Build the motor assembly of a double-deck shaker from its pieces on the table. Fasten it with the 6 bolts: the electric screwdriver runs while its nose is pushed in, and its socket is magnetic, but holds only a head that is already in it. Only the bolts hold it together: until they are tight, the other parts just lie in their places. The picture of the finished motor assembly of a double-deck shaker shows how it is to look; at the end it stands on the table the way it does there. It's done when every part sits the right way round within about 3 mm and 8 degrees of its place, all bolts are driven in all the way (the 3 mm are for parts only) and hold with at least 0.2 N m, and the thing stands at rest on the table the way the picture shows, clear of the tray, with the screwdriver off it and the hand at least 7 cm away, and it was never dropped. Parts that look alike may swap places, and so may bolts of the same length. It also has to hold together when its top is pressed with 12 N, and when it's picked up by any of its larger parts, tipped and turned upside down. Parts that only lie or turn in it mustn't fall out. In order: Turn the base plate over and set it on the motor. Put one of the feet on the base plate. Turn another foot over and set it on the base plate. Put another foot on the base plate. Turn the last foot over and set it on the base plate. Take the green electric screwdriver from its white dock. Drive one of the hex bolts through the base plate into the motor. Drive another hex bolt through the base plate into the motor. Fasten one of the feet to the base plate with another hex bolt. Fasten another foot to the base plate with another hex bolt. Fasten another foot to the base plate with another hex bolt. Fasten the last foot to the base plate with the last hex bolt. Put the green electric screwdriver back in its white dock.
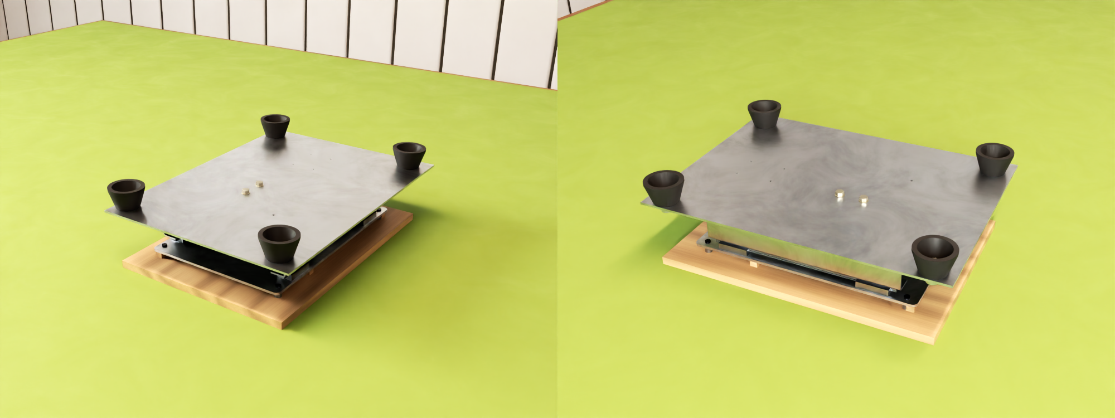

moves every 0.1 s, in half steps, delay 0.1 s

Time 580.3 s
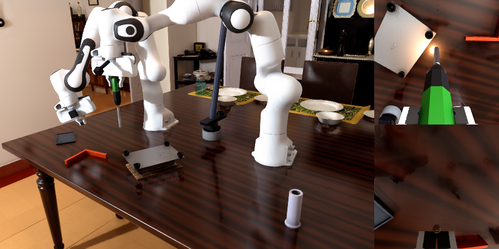C520 R364638630537593494592462488001e421503659 L427572560499600498410500543028e547508554

R558480476511548469500 L476480584
R558482473513548467500 L479484567
R556482472514546466500 L485488550
R555482470514546466500 L490492530
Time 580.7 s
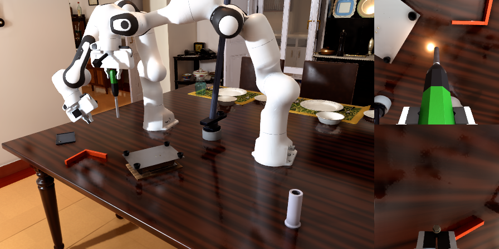C520 R376634625553584485571447454001e424501660 L422568577499600498410500543028e541513559

R554480466514544466500 L496494513499500501500
R554482463517544463500
R551482463515542462500
R551484463517542460500
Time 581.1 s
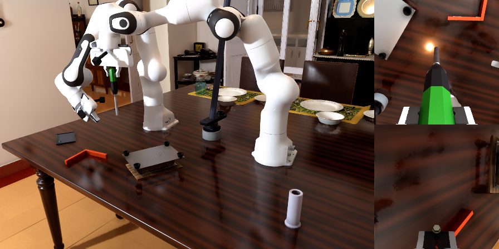C520 R387630618565571474538440429001e425501660 L421567581499600497410500543028e539514560

R548484460517540460500
R545486457517538458500
R542486457517536458500
R541486456518534456500
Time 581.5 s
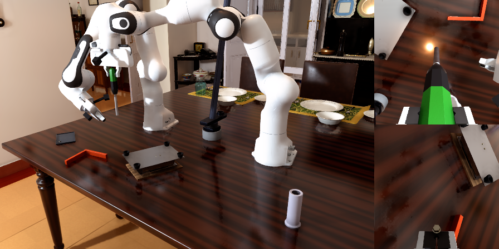C520 R398627609574555462498445416001e424501658 L421567581499600498410500543028e539514560

R539486455518534453500
R537488455517532452500
R531488455517530452500
R528488455517528449500
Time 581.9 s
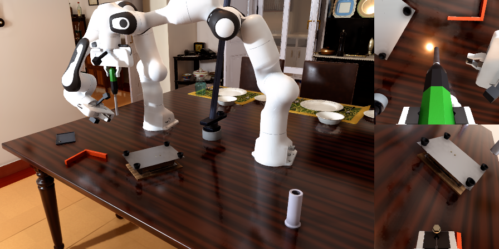C520 R406624600578536449462464415001e421503656 L421567581499600497410500543028e539514560

R527488453517526449500
R534492452514522455500
R545498446510518467500
R552502448506512480500
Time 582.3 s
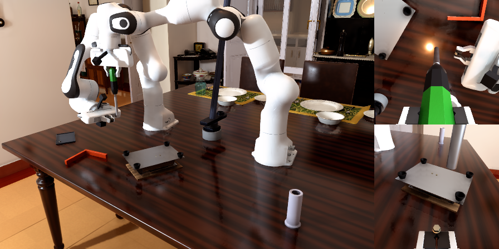C520 R412621590577516438439492421001e417506652 L421567581499600497410500543028e539514560

R544504459
R530504476501502496500
hold
R504502499500500500500
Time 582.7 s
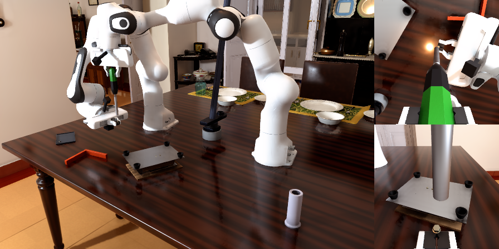C520 R421622582575510435434500425001e417507648 L421567581499600497410500543028e539514560

hold
hold
hold
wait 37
L501506501
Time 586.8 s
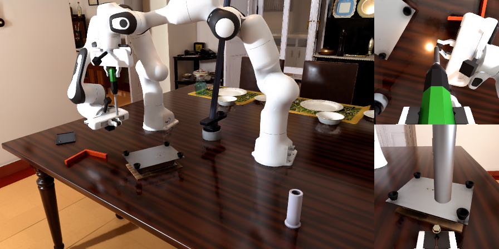C520 R421622581575510435434500425001e417507648 L421567581499600498410500543028e539514560

L501518504
L503528506
L503530506
L501520504
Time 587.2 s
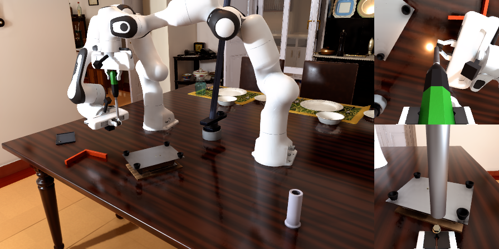C520 R421622581575510435434500425001e417507648 L421572582499600497410500543028e540514560

L501510501
L500502500
L499502499
hold
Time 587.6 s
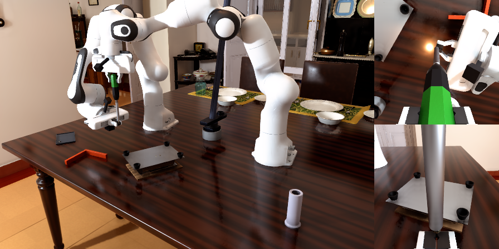C520 R421622581575510435434500425001e417507648 L421574582499600498410500543028e540514560

L500502500
L500502500
L500504500
L500506500
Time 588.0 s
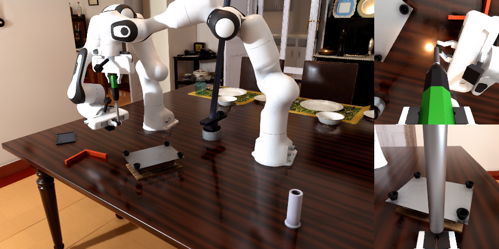C520 R421622581575510435434500425001e417507648 L421575582499600498410500543028e539514560

L500510500
L500512500
L501514499
L501512499
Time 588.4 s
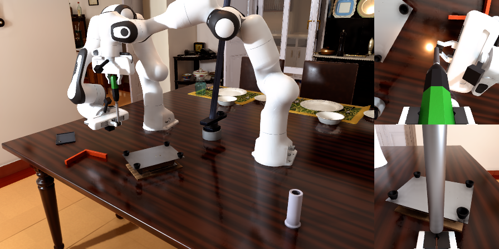C520 R421622582575511435434500425001e417507648 L421576582499600498410500543028e539514560

hold
L500510500
hold
L500504500
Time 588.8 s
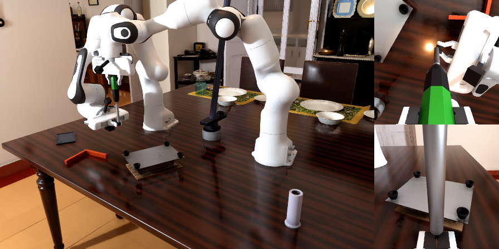C520 R421622581575511435434500425001e417507648 L421576582499600498410500543028e539514560

L500500500
L500498500
hold
R500498500
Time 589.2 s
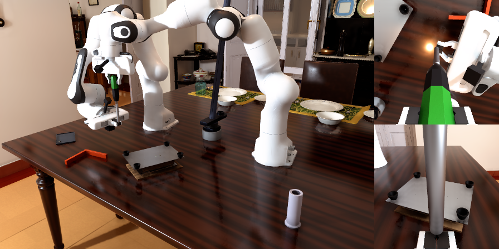C520 R421622581575510435434500425001e417507648 L421575582499600497410500543028e539514560

hold
hold
hold
hold
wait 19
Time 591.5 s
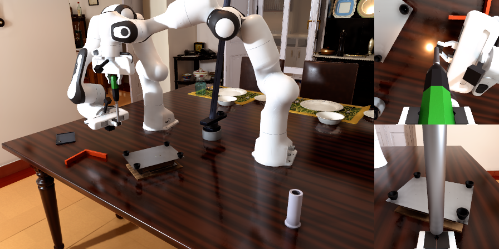C520 R421622581575510435434500425001e417507648 L421575582499600497410500543028e539514560

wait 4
R500498500500500500519
hold
hold
R500502500
R500502500
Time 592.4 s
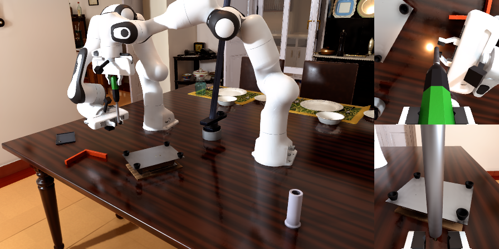C520 R421622581575510435434500425020e418507648 L421576582499600498410500543028e539514560

R490500507 L501484499
R479498518500500500490 L507472499
R458496537503498503500 L535476496
R442496552509496506500 L568496491
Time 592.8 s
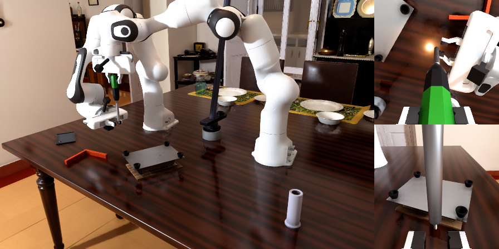C520 R419622583575510435434500425019e417507649 L422574582499600498410500543028e540513560

R431502564521492515500 L595510487
R431510567534486525500 L606514484
R431514567543482534500 L610514486
R431518564544480538500 L612516487
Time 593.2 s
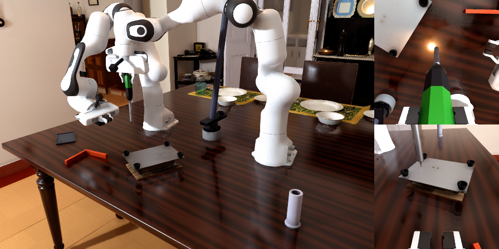C520 R406622596577527442438505421010e419504654 L439575580498600498410499543028e557503560

R421520560543482539500 L609526487
R410522557540484542500 L602540486
R400522553537486545500 L586556487499500496500
R397522547533486547500 L571560491
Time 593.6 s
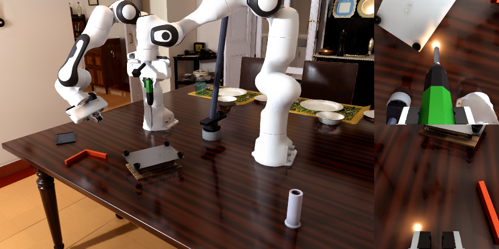C520 R390626609570561464446514417010e423502658 L462581577498600498410499543028e578496563

R393526540528488548500 L552552493
R391530533524490549500 L535536496
R388532527521490549500 L518518499
R386532519519490549500
